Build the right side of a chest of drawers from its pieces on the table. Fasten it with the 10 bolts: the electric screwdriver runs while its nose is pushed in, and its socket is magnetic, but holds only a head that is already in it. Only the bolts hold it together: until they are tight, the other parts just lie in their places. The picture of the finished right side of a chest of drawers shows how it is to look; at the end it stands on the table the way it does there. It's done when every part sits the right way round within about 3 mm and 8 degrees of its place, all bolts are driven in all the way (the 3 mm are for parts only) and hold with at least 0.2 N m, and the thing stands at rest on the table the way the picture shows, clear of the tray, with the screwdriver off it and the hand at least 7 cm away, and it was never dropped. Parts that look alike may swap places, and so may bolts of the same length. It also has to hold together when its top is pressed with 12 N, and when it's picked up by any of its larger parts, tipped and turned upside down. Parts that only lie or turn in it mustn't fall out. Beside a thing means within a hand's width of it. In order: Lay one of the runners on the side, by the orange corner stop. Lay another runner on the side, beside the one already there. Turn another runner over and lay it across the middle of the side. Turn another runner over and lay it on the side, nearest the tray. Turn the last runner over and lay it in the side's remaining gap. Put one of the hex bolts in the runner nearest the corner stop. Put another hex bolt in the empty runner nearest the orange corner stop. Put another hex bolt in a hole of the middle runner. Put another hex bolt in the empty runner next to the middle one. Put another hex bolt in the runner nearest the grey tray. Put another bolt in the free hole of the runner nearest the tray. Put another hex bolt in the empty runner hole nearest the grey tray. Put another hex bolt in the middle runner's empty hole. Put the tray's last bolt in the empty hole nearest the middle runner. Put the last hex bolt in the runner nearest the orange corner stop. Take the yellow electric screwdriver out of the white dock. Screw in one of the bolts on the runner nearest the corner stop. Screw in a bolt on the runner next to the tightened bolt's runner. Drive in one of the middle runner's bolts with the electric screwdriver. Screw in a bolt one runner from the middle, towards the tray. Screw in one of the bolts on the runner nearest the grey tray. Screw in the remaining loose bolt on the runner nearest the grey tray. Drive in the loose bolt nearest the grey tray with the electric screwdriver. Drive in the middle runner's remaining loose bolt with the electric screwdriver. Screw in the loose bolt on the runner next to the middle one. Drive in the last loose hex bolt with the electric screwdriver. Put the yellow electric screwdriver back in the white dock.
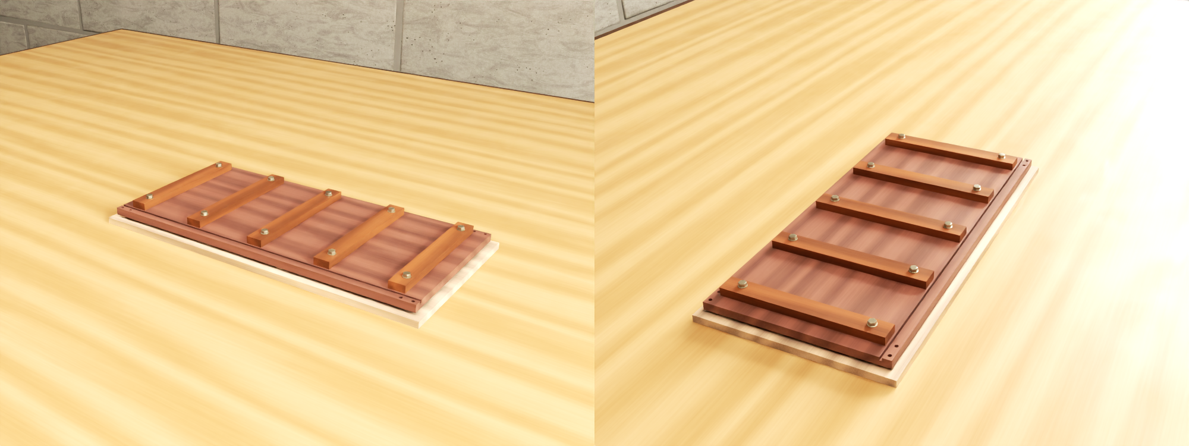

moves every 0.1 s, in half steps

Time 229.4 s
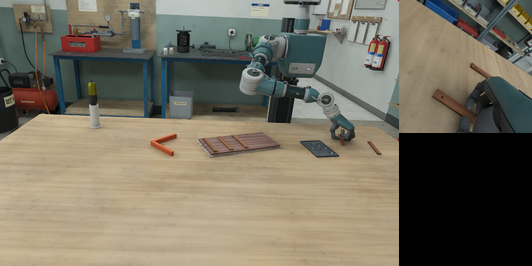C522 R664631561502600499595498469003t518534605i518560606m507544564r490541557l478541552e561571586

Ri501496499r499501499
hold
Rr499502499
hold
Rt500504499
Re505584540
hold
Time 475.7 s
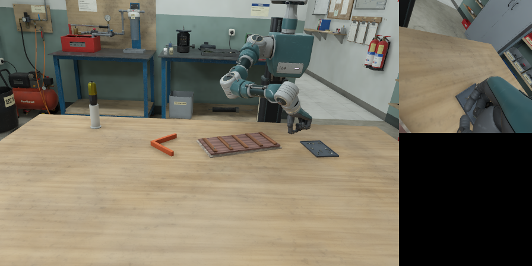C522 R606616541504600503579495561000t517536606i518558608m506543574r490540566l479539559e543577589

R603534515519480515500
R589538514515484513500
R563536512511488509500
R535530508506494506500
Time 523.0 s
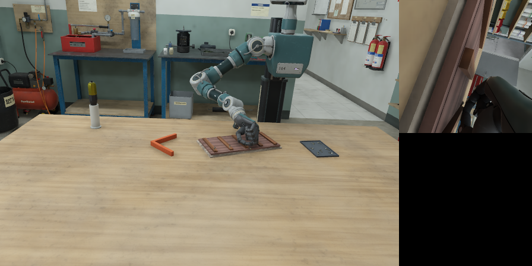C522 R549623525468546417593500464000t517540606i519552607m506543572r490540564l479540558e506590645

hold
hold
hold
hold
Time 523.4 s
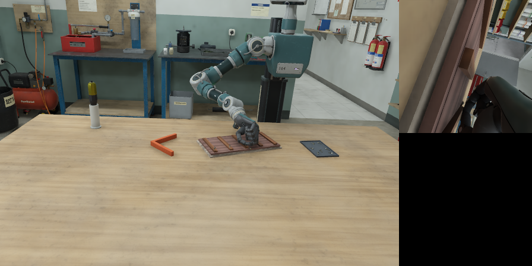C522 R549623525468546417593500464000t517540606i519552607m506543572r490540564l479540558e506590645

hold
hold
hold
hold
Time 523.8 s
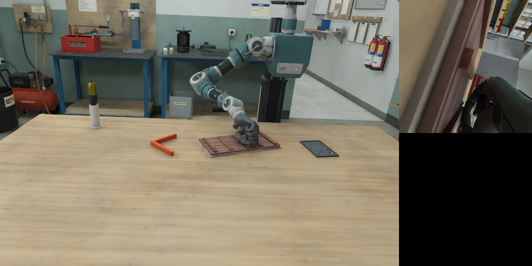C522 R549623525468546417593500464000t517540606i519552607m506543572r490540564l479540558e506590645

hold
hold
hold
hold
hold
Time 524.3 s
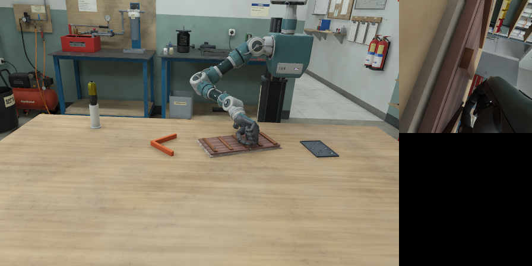C522 R549623525468546417593500464000t517540606i519552607m506543572r490540564l479540558e506590645

hold
hold
hold
hold
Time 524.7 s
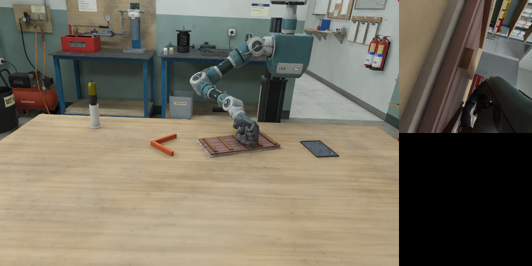C522 R549623525468546417593500464000t517540606i519552608m507543572r490540564l478540558e506590645

hold
hold
hold
hold
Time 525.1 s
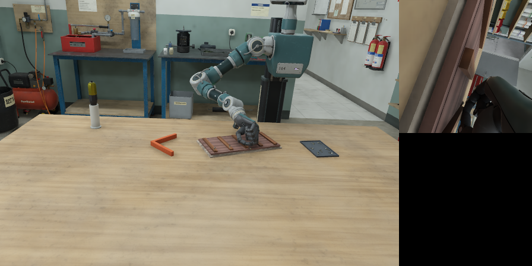C522 R549623525468546417593500464000t517540606i519552607m506543572r490540564l479540558e506590645

hold
hold
hold
hold
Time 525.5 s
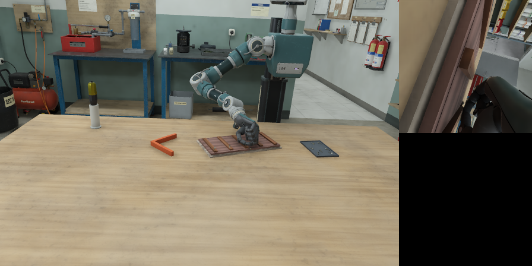C522 R549623525468546417593500464000t517540606i519552607m507543572r490540564l478540558e506590645

hold
hold
hold
hold
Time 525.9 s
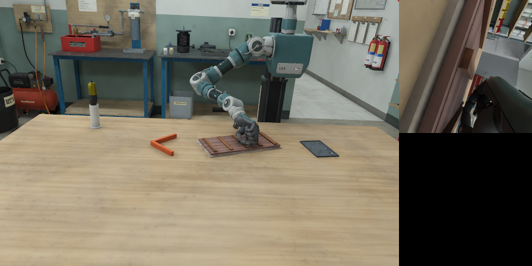C522 R549623525468546417593500464000t517540606i519552607m506543572r490540564l479540558e506590645

hold
hold
hold
hold
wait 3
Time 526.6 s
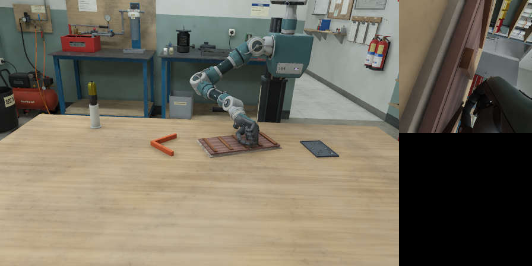C522 R549622525468546417593500464000t517540606i519552607m507543572r490540564l478540558e506590645

hold
hold
hold
hold
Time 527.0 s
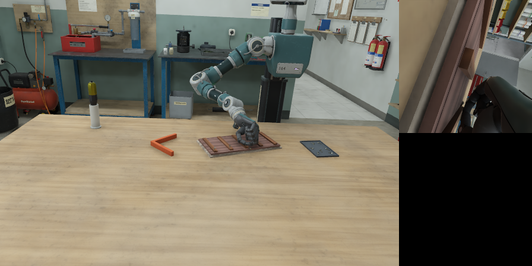C522 R549623525468546417593500464000t517540606i519552607m506543572r490540564l479540558e506590645

hold
hold
hold
hold
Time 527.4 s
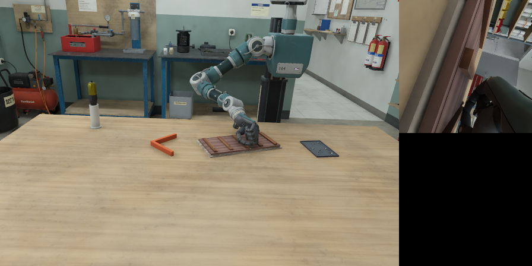C522 R549623525468546417593500464000t517540606i519552608m507543572r490540564l478540558e506590645

hold
hold
hold
hold
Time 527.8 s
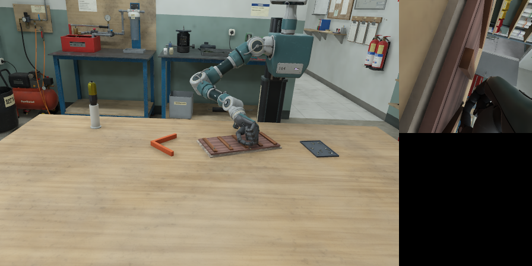C522 R549623525468546417593500464000t517540606i519552607m507543572r490540564l478540558e506590645

hold
hold
hold
hold
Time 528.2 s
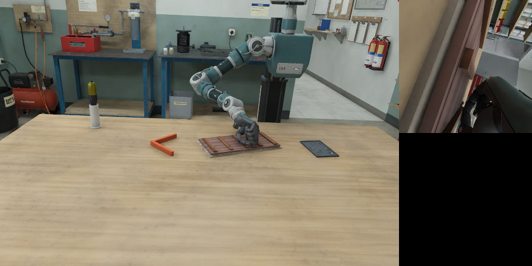C522 R549623525468546417593500464000t517540606i519552607m507543572r490540564l479540558e506590645

hold
hold
hold
hold
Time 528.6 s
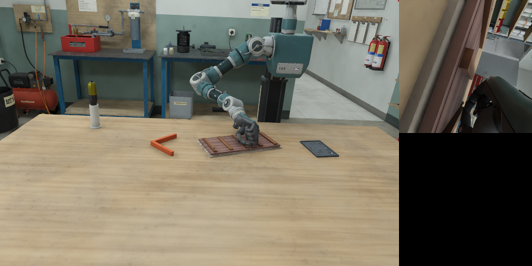C522 R549623525468546417593500464000t517540606i519552607m507543572r490540564l479540558e506590645

hold
hold
hold
hold
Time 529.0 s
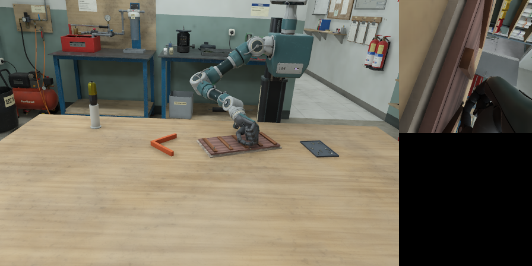C522 R549623525468546417593500464000t517540606i519552607m506543572r490540564l479540558e506590645

hold
hold
hold
hold
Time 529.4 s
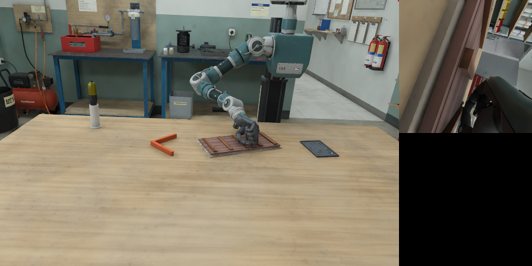C522 R549623525468546417593500464000t517540606i519552607m506543572r490540564l479540558e506590645

hold
hold
hold
hold
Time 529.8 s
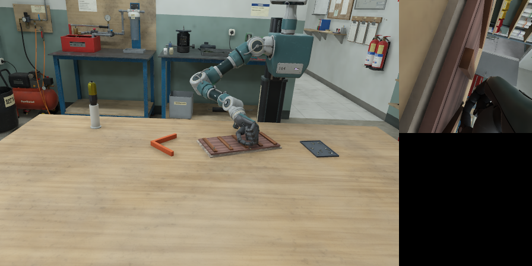C522 R549623525468546417593500464000t517540606i519552607m507543572r490540564l479540558e506590645

hold
hold
hold
hold
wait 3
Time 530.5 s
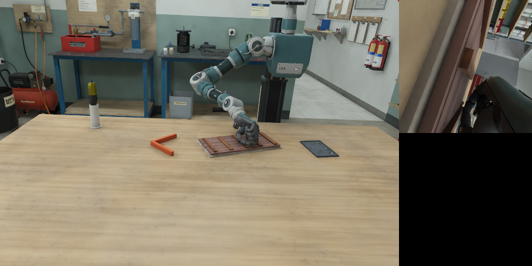C522 R549623525468546417593500464000t517540606i519552607m506543572r490540564l479540558e506590645

hold
hold
hold
hold
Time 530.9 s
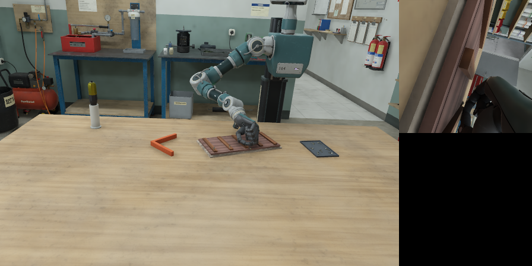C522 R549623525468546417593500464000t517540606i519552607m506543572r490540564l479540558e506590645

hold
hold
hold
hold
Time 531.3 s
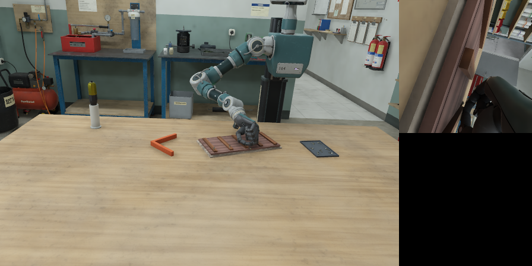C522 R549623525468546417593500464000t517540606i519552607m506543572r490540564l479540558e506590645

hold
hold
hold
hold
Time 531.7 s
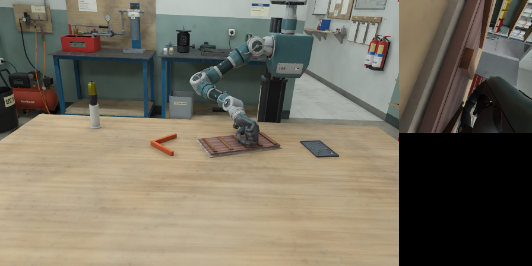C522 R549623525468546417593500464000t517540606i519552607m506543572r490540564l479540558e506590645

hold
hold
hold
hold
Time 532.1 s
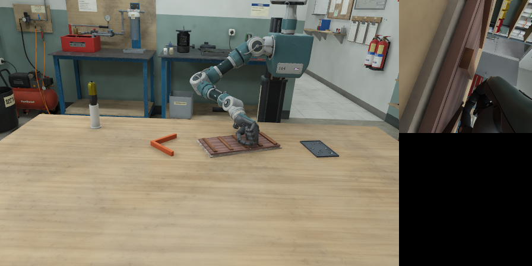C522 R549623525468546417593500464000t517540606i519552607m506543572r490540564l479540558e506590645

hold
hold
hold
hold
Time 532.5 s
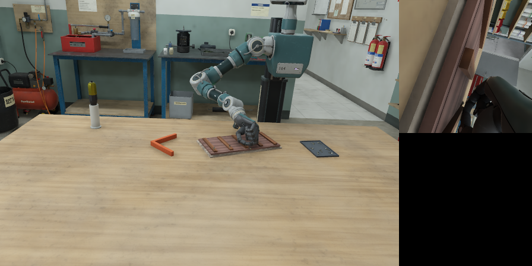C522 R549623525468546417593500464000t517540606i519552607m506543572r490540564l479540558e506590645

hold
hold
hold
hold
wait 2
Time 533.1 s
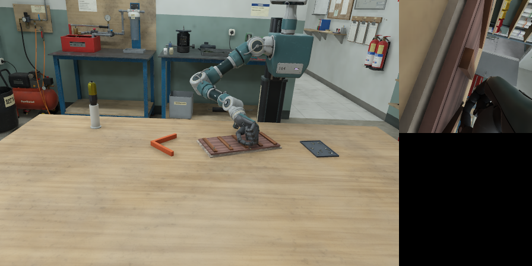C522 R549622525468546417593500464000t517540606i519552607m507543572r490540564l479540558e506590645

hold
hold
hold
hold
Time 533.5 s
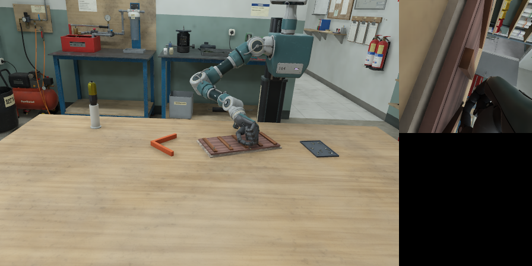C522 R549623525468546417593500464000t517540606i519552607m507543572r490540564l479540558e506590645

hold
hold
hold
hold
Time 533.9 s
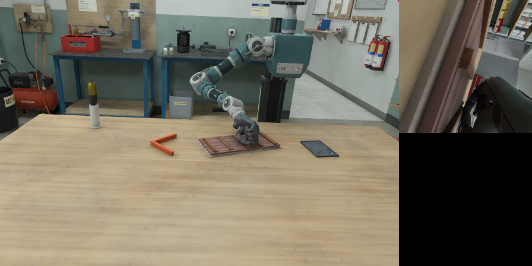C522 R549623525468546417593500464000t517540606i519552607m506543572r490540564l479540558e506590645

hold
hold
hold
hold
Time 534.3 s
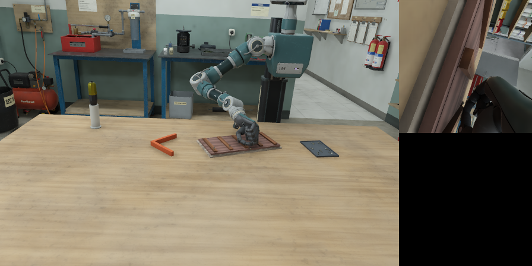C522 R549623525468546417593500464000t517540606i519552607m506543572r490540564l479540558e506590645

hold
hold
hold
hold
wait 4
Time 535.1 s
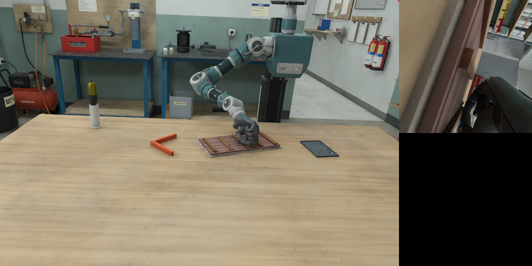C522 R549623525468546417593500464000t517540606i519552607m506543572r490540564l479540558e506590645

hold
hold
hold
hold
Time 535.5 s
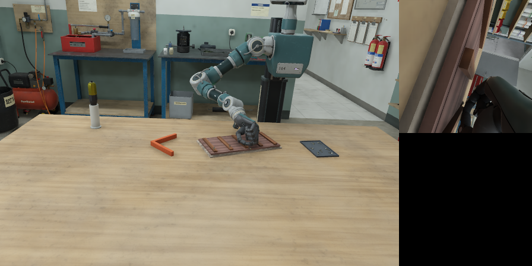C522 R549623525468546417593500464000t517540606i519552607m506543572r490540564l479540558e506590645

hold
hold
hold
hold
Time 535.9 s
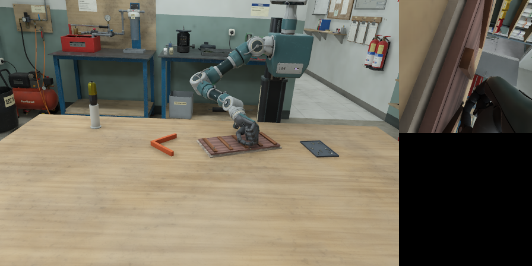C522 R549623525468546417593500464000t517540606i519552607m506543572r490540564l479540558e506590645

hold
hold
hold
hold
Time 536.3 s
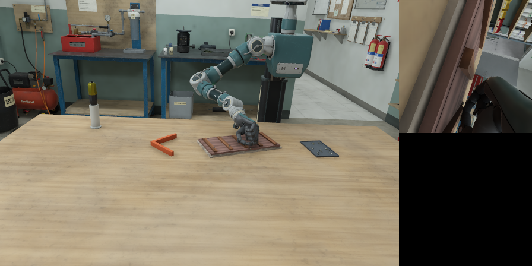C522 R549623525468546417593500464000t517540606i519552607m506543572r490540564l479540558e506590645

hold
hold
hold
hold
hold
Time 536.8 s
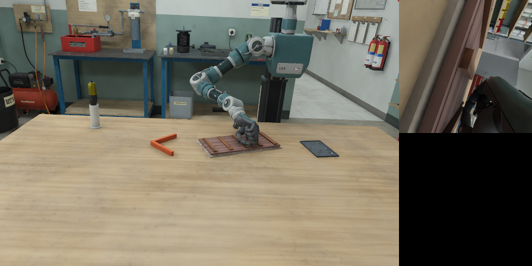C522 R549623525468546417593500464000t517540606i519552607m506543572r490540564l479540558e506590645

hold
hold
hold
hold
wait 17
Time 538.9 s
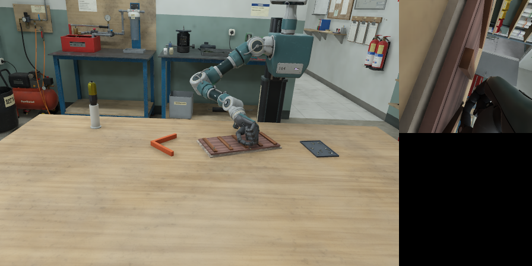C522 R549623525468546417593500464000t517540606i519552607m506543572r490540564l479540558e506590645

hold
hold
hold
hold
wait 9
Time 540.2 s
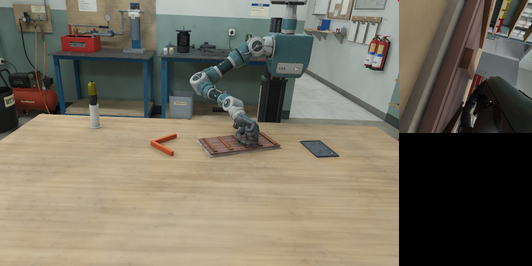C522 R549623525468546417593500464000t517540606i519552607m506543572r490540564l479540558e506590645

hold
hold
hold
hold
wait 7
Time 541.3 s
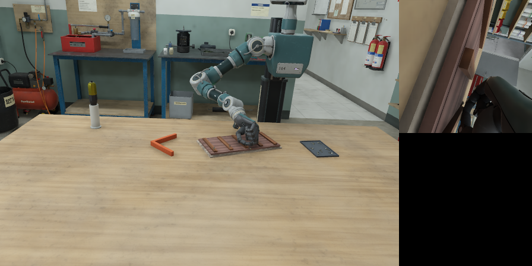C522 R549623525468546417593500464000t517540606i519552607m506543572r490540564l479540558e506590645

hold
hold
hold
hold
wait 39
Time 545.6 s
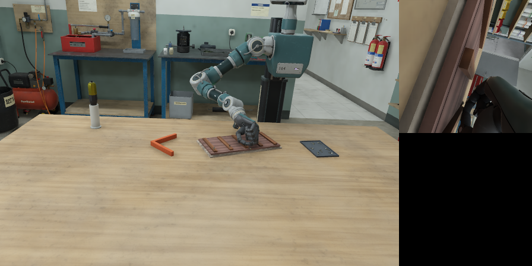C522 R549623525468546417593500464000t517540606i519552607m506543572r490540564l479540558e506590645

hold
hold
hold
hold
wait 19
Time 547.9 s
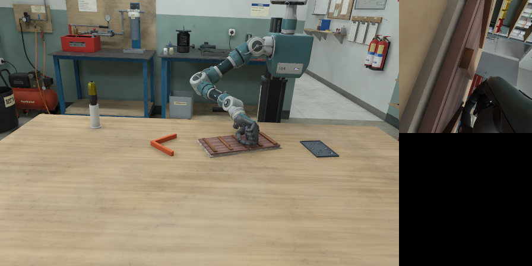C522 R549623525468546417593500464000t517540606i519552607m506543572r490540564l479540558e506590645

hold
hold
hold
hold
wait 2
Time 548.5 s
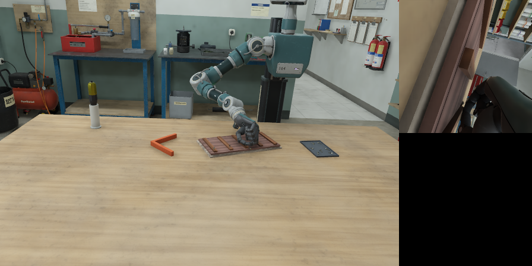C522 R549623525468546417593500464000t517540606i519552607m506543572r490540564l479540558e506590645

hold
hold
hold
hold
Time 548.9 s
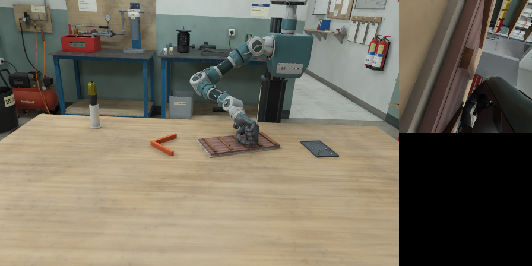C522 R549623525468546417593500464000t517540606i519552607m506543572r490540564l479540558e506590645

hold
hold
hold
hold
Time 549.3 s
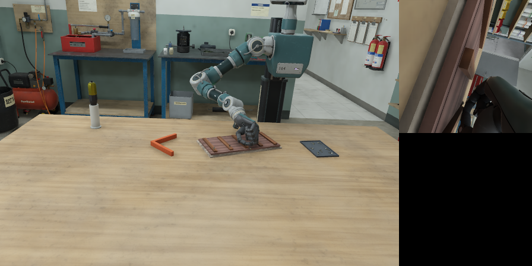C522 R549623525468546417593500464000t517540606i519552607m506543572r490540564l479540558e506590645

hold
hold
hold
hold
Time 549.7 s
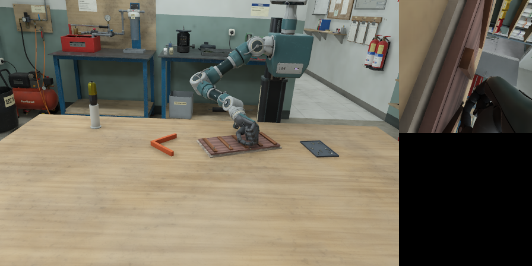C522 R549623525468546417593500464000t517540606i519552607m506543572r490540564l479540558e506590645

hold
hold
hold
hold
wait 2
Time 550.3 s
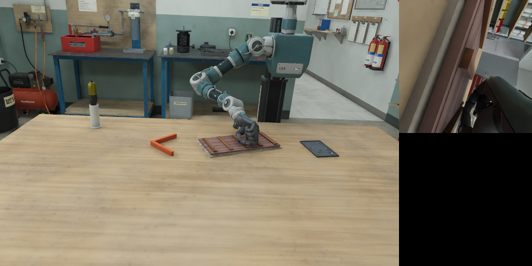C522 R549623525468546417593500464000t517540606i519552607m507543572r490540564l479540558e506590645

hold
hold
hold
hold
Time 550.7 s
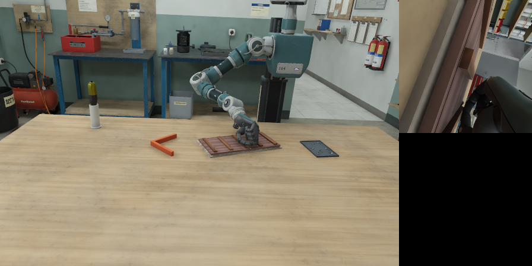C522 R549622525468546417593500464000t517540606i519552607m507543572r490540564l478540558e506590645

hold
hold
hold
hold
hold
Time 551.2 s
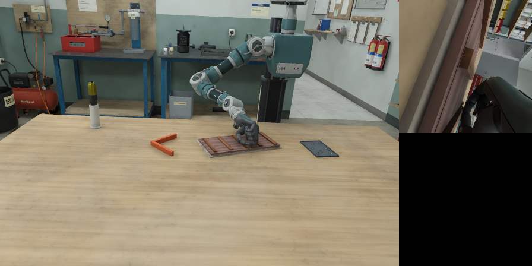C522 R549623525468546417593500464000t517540606i519552608m507543572r490540564l479540558e506590645

R500492502
R500472500
R502500502
hold
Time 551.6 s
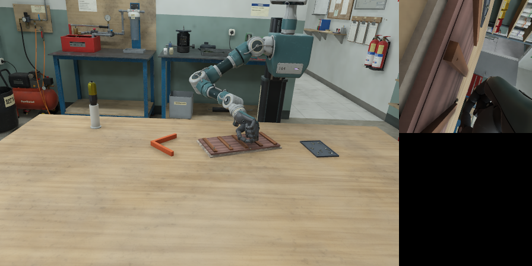C522 R549620524468546417593500464000t517540606i519552607m506543572r490540564l479540558e505589645

hold
hold
hold
hold
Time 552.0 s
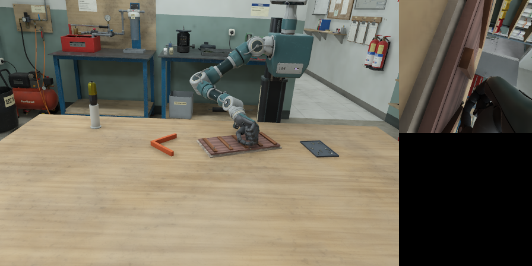C522 R549622525468546417593500464000t517540606i519552607m506543572r490540564l479540558e506590645

hold
hold
hold
hold
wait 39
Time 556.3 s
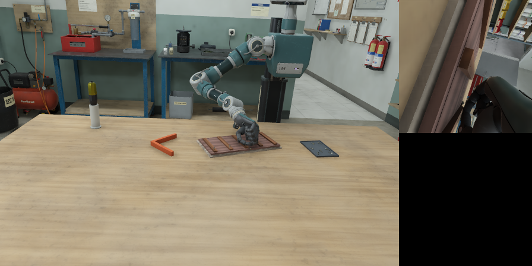C522 R549622525468546417593500464000t517540606i519552607m506543572r490540564l479540558e506590645

R502490502
R502472502
R502448500
R502426500
